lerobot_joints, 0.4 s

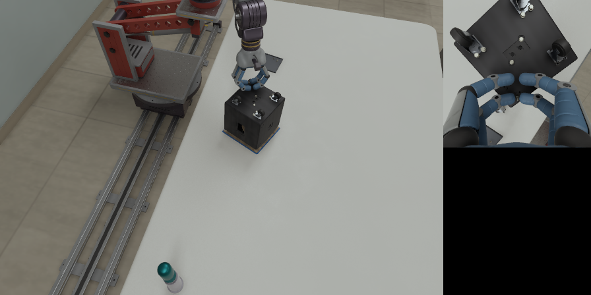R joints 59 39 81 0 46 92, 658 -604 176, 11 -21 -97, -87 -49 0, 6, tips 19 -11 131, 18 11 131, -18 11 131, -18 -11 131. Torso joints 355. Base. Camera 774 -1386 1001, -15 52 -84, 96 27 0
{"j1.pos": 59.3, "j2.pos": 39.5, "j3.pos": 81.2, "j4.pos": -0.3, "j5.pos": 46.0, "j6.pos": 91.8, "grip.pos": 5, "thumb_x.pos": 18.6, "thumb_y.pos": -11.3, "thumb_z.pos": 131.1, "index_x.pos": 18.4, "index_y.pos": 11.0, "index_z.pos": 130.5, "middle_x.pos": -18.4, "middle_y.pos": 11.1, "middle_z.pos": 130.6, "ring_x.pos": -18.4, "ring_y.pos": -11.3, "ring_z.pos": 130.6, "t1.pos": 355.0, "forward.pos": 0.0, "left.pos": 0.0, "turn_left.pos": 0.0}

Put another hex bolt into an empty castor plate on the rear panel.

{"j1.pos": 59.3, "j2.pos": 39.5, "j3.pos": 81.1, "j4.pos": -0.3, "j5.pos": 46.1, "j6.pos": 92.1, "grip.pos": 2, "thumb_x.pos": 18.6, "thumb_y.pos": -7.3, "thumb_z.pos": 130.1, "index_x.pos": 18.4, "index_y.pos": 8.0, "index_z.pos": 130.5, "middle_x.pos": -18.4, "middle_y.pos": 8.2, "middle_z.pos": 130.6, "ring_x.pos": -18.4, "ring_y.pos": -8.3, "ring_z.pos": 130.6, "t1.pos": 355.0, "forward.pos": 0.0, "left.pos": 0.0, "turn_left.pos": 0.0}
